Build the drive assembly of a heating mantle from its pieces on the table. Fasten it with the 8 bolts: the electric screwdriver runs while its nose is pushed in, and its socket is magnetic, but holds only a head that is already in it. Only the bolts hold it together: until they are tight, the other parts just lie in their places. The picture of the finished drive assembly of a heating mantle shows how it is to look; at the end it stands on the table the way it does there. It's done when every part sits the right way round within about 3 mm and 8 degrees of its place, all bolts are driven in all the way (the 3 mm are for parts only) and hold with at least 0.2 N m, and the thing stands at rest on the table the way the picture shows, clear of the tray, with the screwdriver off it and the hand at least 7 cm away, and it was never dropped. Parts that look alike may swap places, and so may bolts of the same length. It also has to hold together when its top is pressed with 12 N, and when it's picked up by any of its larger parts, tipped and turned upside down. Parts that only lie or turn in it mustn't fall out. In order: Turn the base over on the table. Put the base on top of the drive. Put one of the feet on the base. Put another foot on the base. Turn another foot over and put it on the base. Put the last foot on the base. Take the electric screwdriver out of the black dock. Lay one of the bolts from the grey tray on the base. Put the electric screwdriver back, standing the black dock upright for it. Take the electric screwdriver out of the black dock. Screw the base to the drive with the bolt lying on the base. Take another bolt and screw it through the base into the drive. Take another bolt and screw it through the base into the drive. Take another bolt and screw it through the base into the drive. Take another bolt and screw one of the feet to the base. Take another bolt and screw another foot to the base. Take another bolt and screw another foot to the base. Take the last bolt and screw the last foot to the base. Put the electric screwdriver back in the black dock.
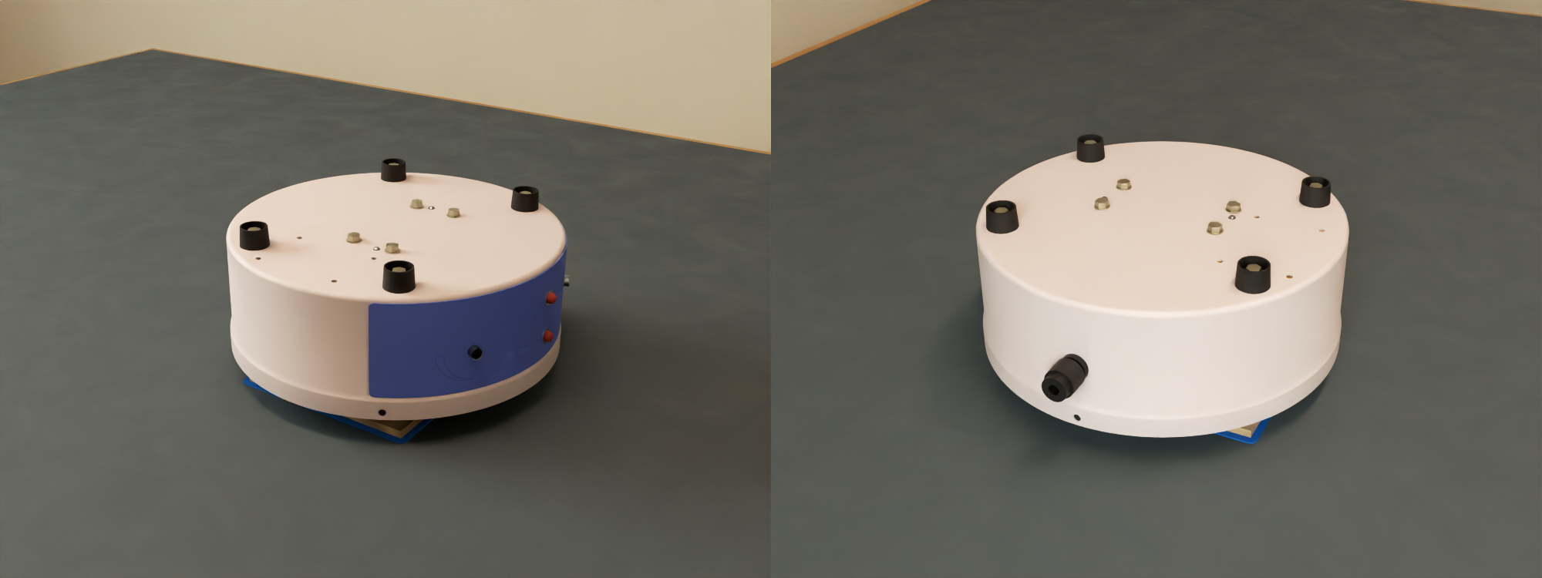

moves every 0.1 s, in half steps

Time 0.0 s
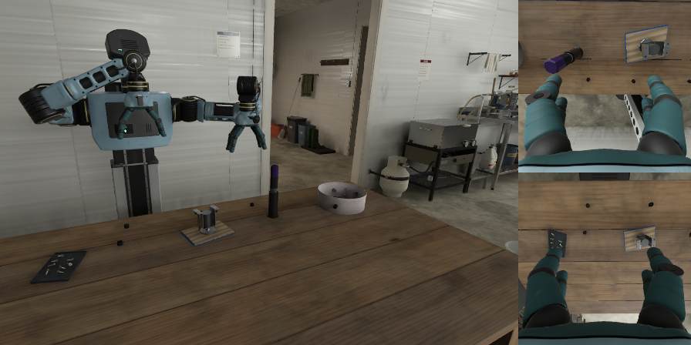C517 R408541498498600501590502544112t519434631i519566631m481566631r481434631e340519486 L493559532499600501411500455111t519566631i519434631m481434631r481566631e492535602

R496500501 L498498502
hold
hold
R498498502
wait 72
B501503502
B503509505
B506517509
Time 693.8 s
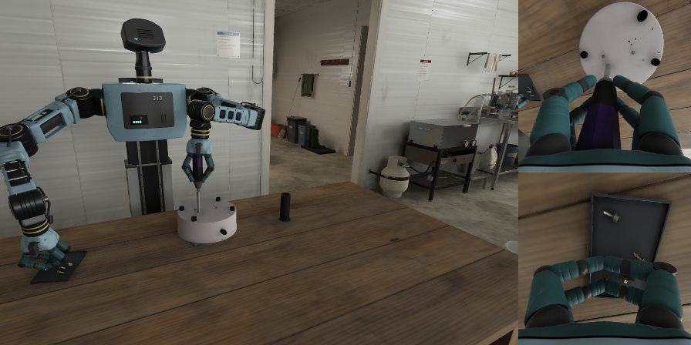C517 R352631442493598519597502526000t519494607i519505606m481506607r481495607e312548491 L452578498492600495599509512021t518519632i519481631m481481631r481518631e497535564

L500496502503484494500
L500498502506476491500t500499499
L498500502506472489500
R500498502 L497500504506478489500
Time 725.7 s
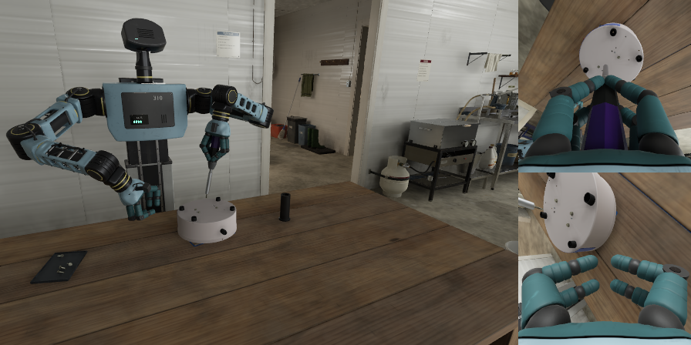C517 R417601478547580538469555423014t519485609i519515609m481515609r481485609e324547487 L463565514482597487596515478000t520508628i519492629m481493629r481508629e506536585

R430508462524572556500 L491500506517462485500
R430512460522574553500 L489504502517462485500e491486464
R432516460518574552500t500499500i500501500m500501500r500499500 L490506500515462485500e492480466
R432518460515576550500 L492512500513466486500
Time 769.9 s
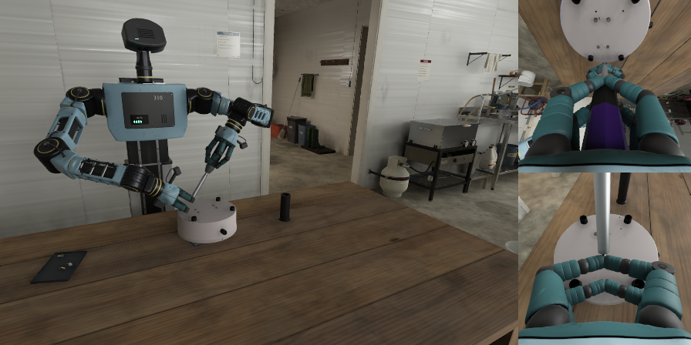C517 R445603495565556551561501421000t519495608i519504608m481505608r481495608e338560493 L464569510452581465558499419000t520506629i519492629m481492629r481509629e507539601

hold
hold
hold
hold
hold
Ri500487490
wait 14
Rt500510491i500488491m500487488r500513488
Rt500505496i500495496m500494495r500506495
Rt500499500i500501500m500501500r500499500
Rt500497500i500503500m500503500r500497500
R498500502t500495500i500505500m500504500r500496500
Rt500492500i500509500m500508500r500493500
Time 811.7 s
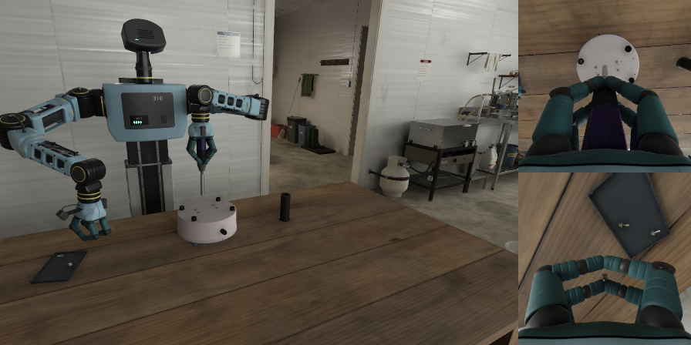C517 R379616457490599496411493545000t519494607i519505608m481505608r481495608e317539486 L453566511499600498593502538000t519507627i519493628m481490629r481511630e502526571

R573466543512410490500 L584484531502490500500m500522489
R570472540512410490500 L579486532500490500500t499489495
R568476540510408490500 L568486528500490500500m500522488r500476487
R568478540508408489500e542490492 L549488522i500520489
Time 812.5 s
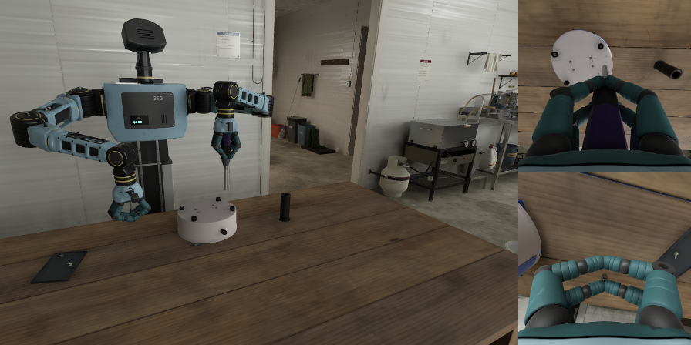C517 R405606472503600504426505433000t519494607i519505608m481505608r481495608e331537483 L474563518499600498589502546000t519507628i519493628m481491629r481511630e507525585

R573488543501410486500
R575488543501410484500
R576486541501410484500
R572488540499410484500
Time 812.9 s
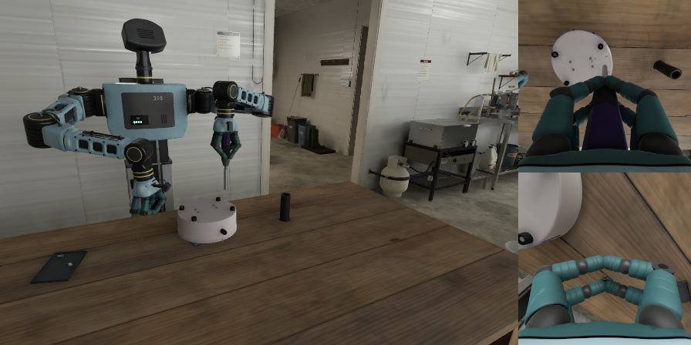C517 R418604479508599509474510404000t519494607i519505608m481505608r481495608e340537484 L474563518499600498589502546000t519507628i519493628m481491629r481511630e507525585

R570488540495410483500
R569490542495410483500r500511490
R569492544495416483500
R567500544495426485500
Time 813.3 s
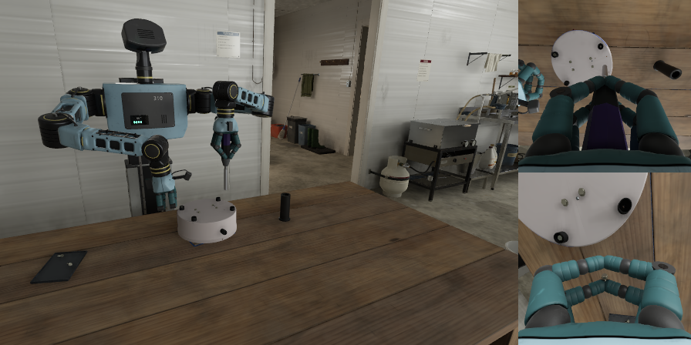C517 R429603484511599512523509403000t519494607i519505608m481505608r481495608e350538486 L474563518499600498589502546000t519507628i519493628m481491629r481511630e507525585

R563508543494442487500
R559518542496454489500
R546522535498470491500
R526522523497484493500
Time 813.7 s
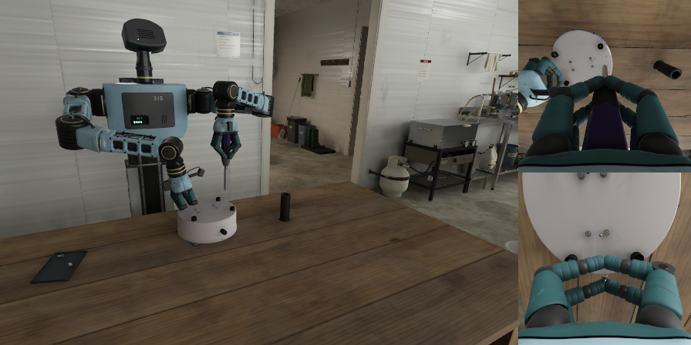C517 R442605492514598514557504418000t519494607i519505608m481505608r481495608e360540489 L474563518499600498589502546000t519507628i519493628m481491629r481511630e507525585

R508520512499494496500
R499518504498498498500
R500518502
R502518502500498500500
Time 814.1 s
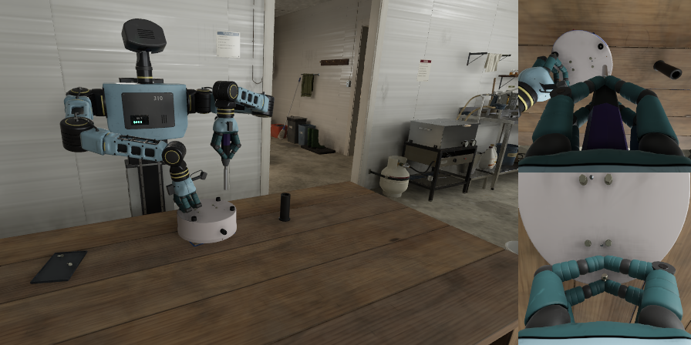C517 R444609493515598514560502420000t519494607i519505608m481505608r481495608e361541490 L474563518499600498589502546000t519507628i519493628m481491629r481511630e507525585

R502514502500498500500t500505496i500491492m500491492r500510492
Rt500500498i500498496m500497496r500503496
Rt500494501i500506500m500506500r500494500
R496500501t500492502i500509502m500509502r500491502
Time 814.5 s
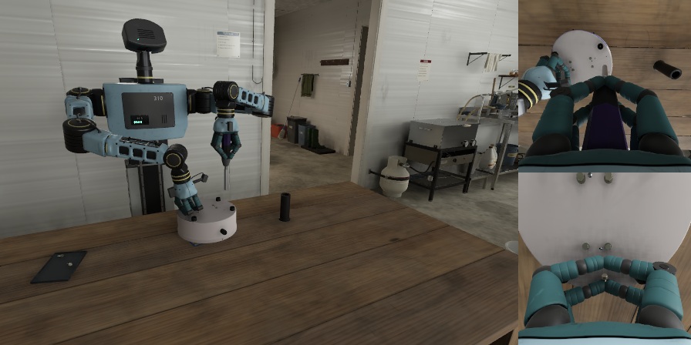C517 R444611493515598514561502421000t519492607i519506607m481506607r481494607e362542491 L474563518499600498589502546000t519507628i519493628m481491629r481511630e507525585

Rm500509502r500491502
Rm500505502
Rr500498500
hold
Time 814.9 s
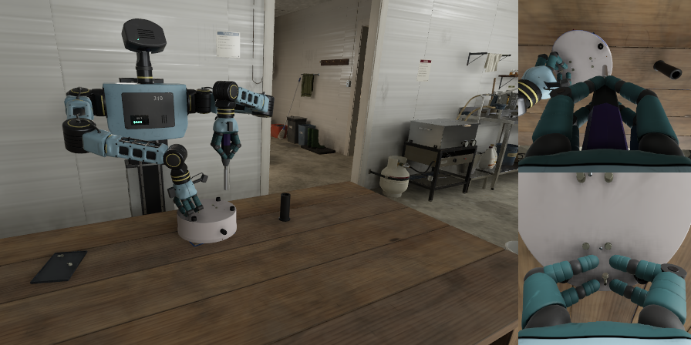C517 R444611493515598514561502420011t519486609i519513609m481514609r481486609e362542491 L474563518499600498589502546000t519507628i519493628m481491629r481511630e507525585

R491496496i500501500
R480496488
R471496480
R466496477
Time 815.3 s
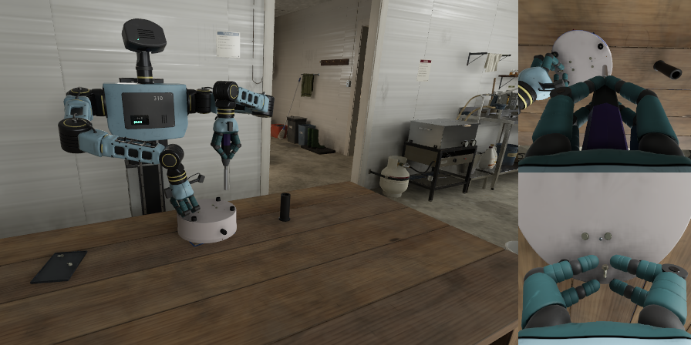C517 R441611491515598514561502420012t519486609i519514609m481514609r481486609e360542490 L474563518499600498589502546000t519507628i519493628m481491629r481511630e507525585

R466500477
R473506482
R482508490
hold
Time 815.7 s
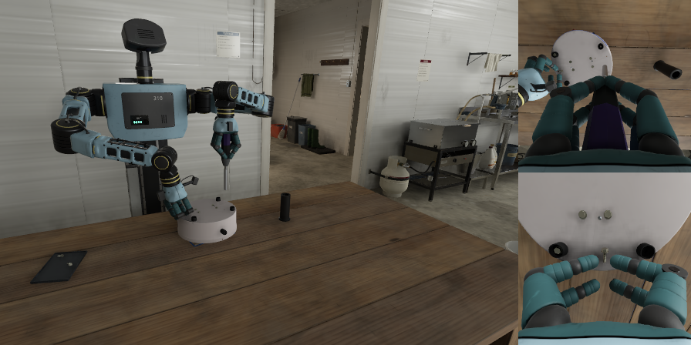C517 R437612488515598514561502420012t519486609i519514609m481514609r481486609e355542488 L474563518499600498589502546000t519507628i519493628m481491629r481511630e507525585

hold
hold
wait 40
R498500502500502500500t500501500i500499500m500499500r500501500
R498504502498506498500
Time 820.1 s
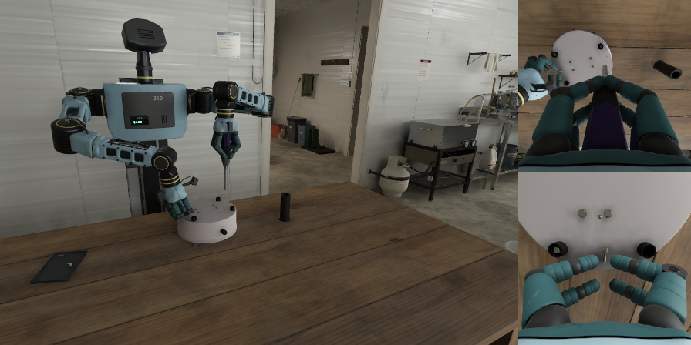C517 R437612488515598514560502420012t519486609i519514609m481514609r481486609e355542488 L474563518499600498589502546000t519507628i519493628m481491629r481511630e507525585

R499508504498508498500
R499510504
R498508502
hold
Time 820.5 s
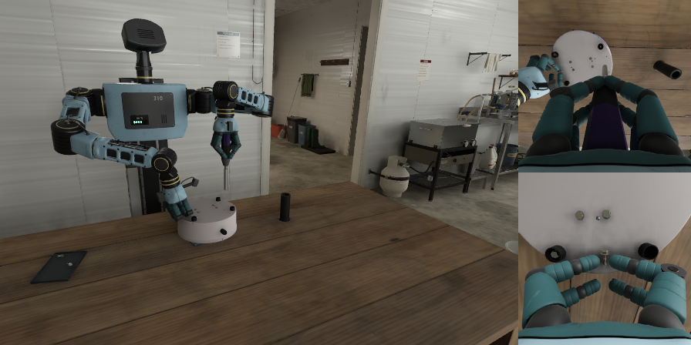C517 R437613488516598513558501418010t519487609i519513609m481513609r481487609e355543488 L474563518499600498589502546000t519507628i519493628m481491629r481511630e507525585

hold
hold
R498500500t500505501i500495501m500495500r500505501
hold
Rm500495500r500505500
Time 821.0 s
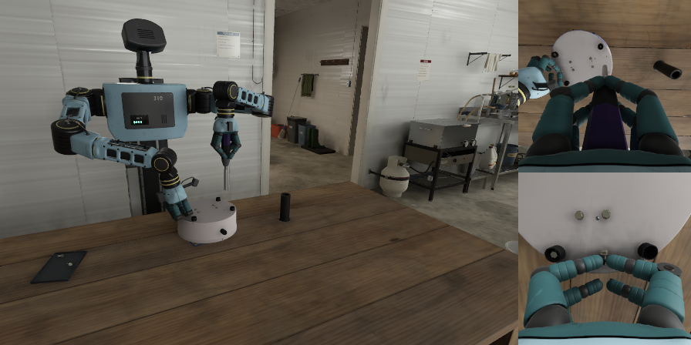C517 R437613488516598513558501418002t519491609i519509609m481509609r481491610e355543488 L474563518499600498589502546000t519507628i519493628m481491629r481511630e507525585

R496500501t500505500i500495500m500495500r500505500
Rt500501499i500499499m500499499r500502498
Rt500503498i500496497m500496497r500505497
Rr500504497
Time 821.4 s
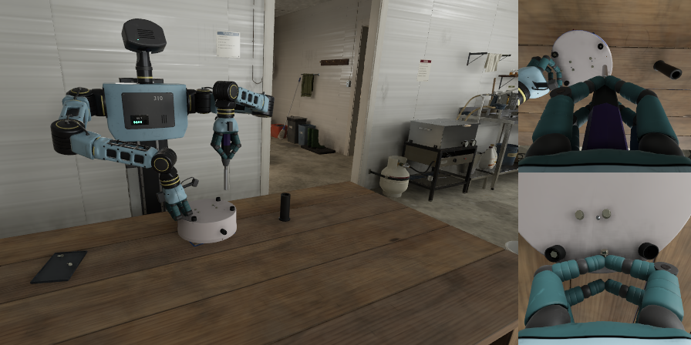C517 R437613488516598513558501418000t519494608i519506608m481507608r481494608e355543488 L474563518499600498589502546000t519507628i519493628m481491629r481511630e507525585

hold
R498498502t500501500i500498500
Ri500497499m500496498r500504498
Rt500502499i500496498m500495497r500504497
Rr500505497
Rt500503498i500495497m500494496r500506496
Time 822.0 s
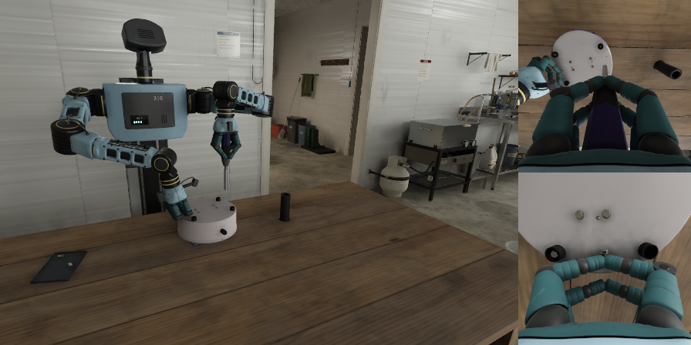C517 R437613488516598513558501418000t519495608i519506608m481506608r481494608e355543488 L474563518499600498589502546000t519507628i519493628m481491629r481511630e507525585

hold
Rt500504497i500494496m500493495r500507495
Ri500493495
Rt500505497m500492494r500508494
Ri500492495
Rt500506496i500492494m500491493r500509493
Ri500491493
Rt500506495i500490492m500490492r500510492
hold
R498494502t500507494i500489491m500489491r500511491
R498488500
R498482500t500508494i500488490m500488490r500512490
R498480502
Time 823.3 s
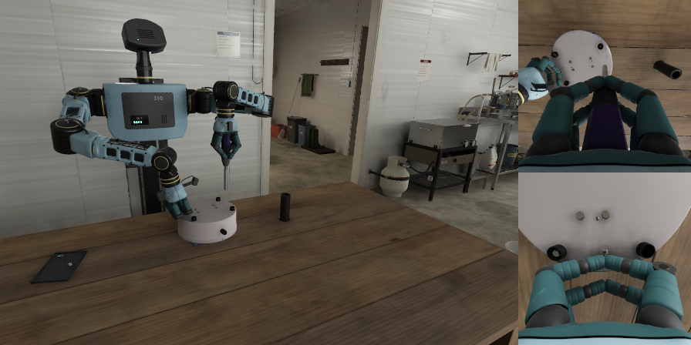C517 R437612488516598513558501418000t519495608i519506608m481505608r481495608e355542488 L474563518499600498589502546000t519507628i519493628m481491629r481511630e507525585

R498484502t500508493i500487489m500487489r500512489
Rt500509493r500513489
Rt500509492i500486488m500486488r500513488
Rr500514488
Ri500486487m500486487r500514487
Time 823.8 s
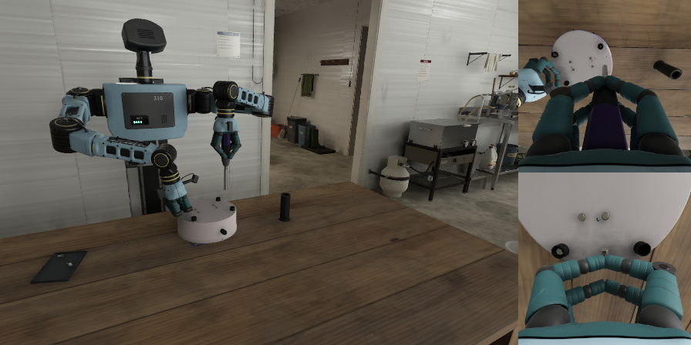C517 R437610488516598513558501418000t519495608i519505608m481505608r481495608e355541488 L474563518499600498589502546000t519507628i519493628m481491629r481511630e507525585

hold
R497496504503500496500 L496496501497500504500
R501488506511498486500 L494494497489500514500
R506480511522498472500 L491492496481498525500
R511478514530498461500 L487490495475498532500
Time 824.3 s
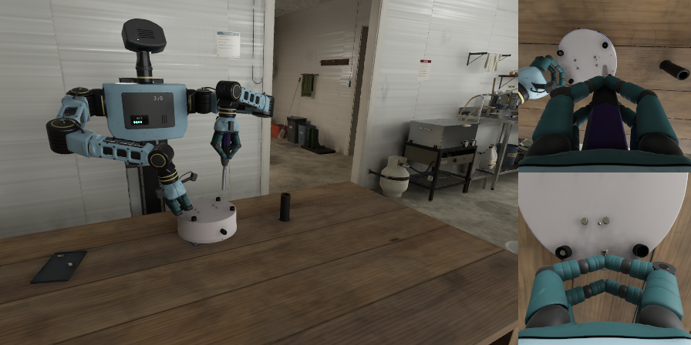C517 R438609488521596517558502419000t519495608i519505608m481505608r481495608e351543487 L473562517494600494589508545000t519507628i519493628m481491629r481511630e508526588

R515478517534498454500 L485488495473498535500
R515480517536498450500 L485488493472498539500
R517482518537498448500 L487488491472498541500
R517484520537498448500 L487490493472498541500
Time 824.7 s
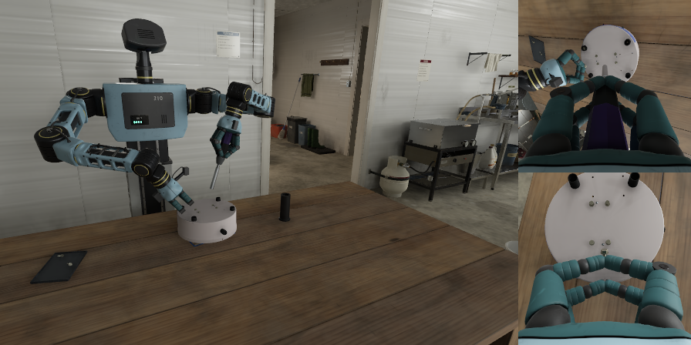C517 R442605492548579538560502420000t519495608i519505608m481505608r481495608e342550488 L470561515470592476582538543000t519507628i519493628m481491629r481511630e509528598

R517486518532498453500 L487494493473496535500t499489495
R511488514526500462500 L483502493479498526500
R506492509517500475500 L483506493489498516500
L487506495495500507500i500520489r500475487
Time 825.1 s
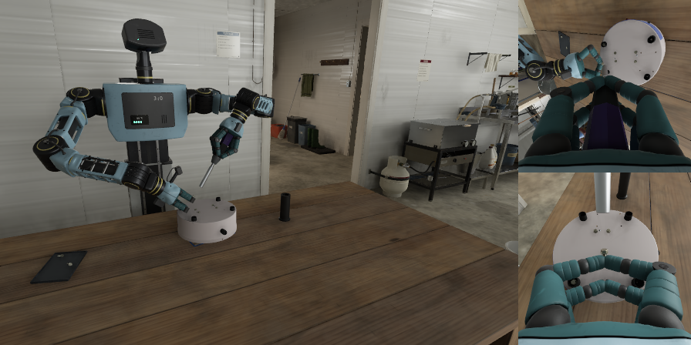C517 R445603495564559550561501421000t519495608i519505608m481505608r481495608e338558492 L468561513455582464573557537000t520507628i519493628m481492629r481511630e509529605

hold
R498498502
R498498502500500498500 L498496502m500522488
hold
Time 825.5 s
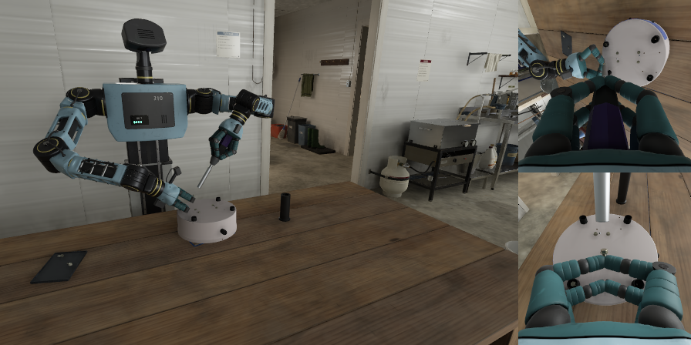C517 R446603495565557551561501421000t519495608i519505608m481505608r481495608e338559492 L467561513454581464573558537000t520507628i519493629m481492629r481511630e509529606

R498498502
Ri500486488 Lt499488494
hold
hold
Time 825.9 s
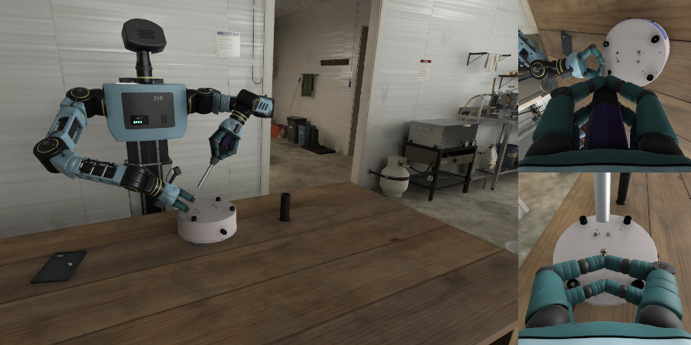C517 R446603495565556551561500421000t519495608i519505608m481505608r481495608e338559492 L467561513454581464573558537000t520507628i519493629m481492629r481511630e509529606

hold
hold
hold
hold
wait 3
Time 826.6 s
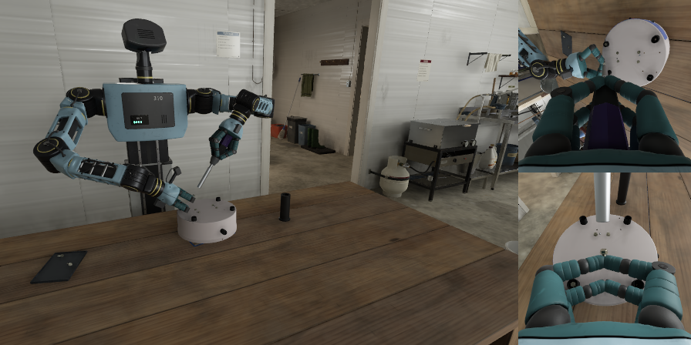C517 R446603495565556551561500421000t519495608i519505608m481505608r481495608e338559492 L467561513454581464573558537000t520507628i519493629m481492629r481511630e509529606

hold
hold
hold
Ri500487489
hold
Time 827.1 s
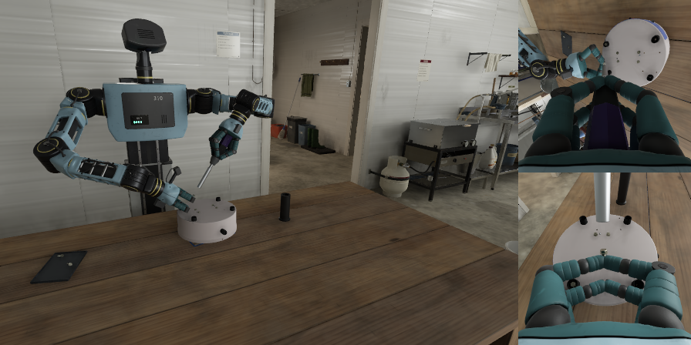C517 R446603495565556551561500421000t519495608i519504608m481505608r481495608e338559492 L467561513454581464573558537000t520507628i519493629m481492629r481511630e509529606

Rt500510491
hold
Rt500509492i500488490m500486488r500513488
Rt500508494i500490493m500489491r500511491 L494502497
Rt500506495i500493495m500491493r500508493 L491508492
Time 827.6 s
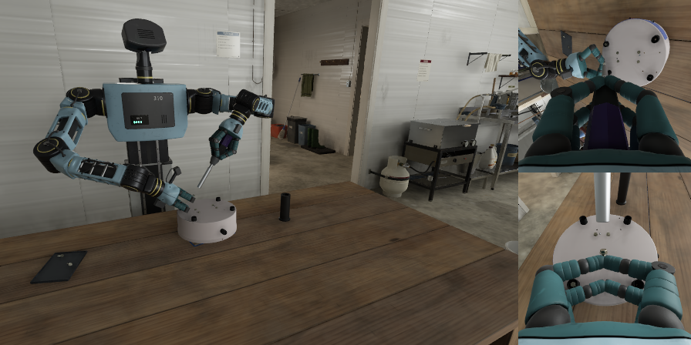C517 R446603495565556551561500421000t519495608i519504608m481505608r481495608e338559492 L467561513454581464573558537000t520507628i519493629m481492629r481511630e509529605

Rt500504497i500496498m500494496r500506496 L488514489
Rt500502498i500499500m500497498r500503498 L488516489
Rr500503498 L489512494
hold
